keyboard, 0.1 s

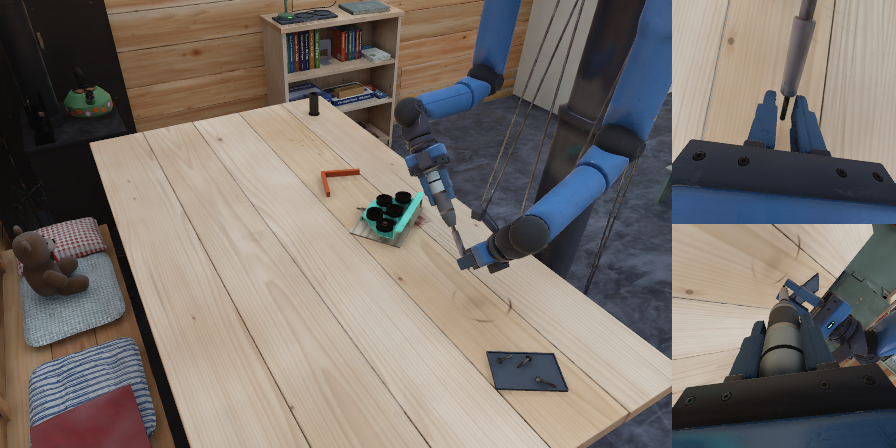R 260 673 1016, 34 70 -62, 85 -52 -12, 36. L 319 784 909, -30 78 54, 88 1 48, 20. Base. Camera 891, 0 60 80, 100 -1 0

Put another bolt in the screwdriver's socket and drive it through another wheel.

R> a1 r3 w2 x36 L> d1 r3 s2
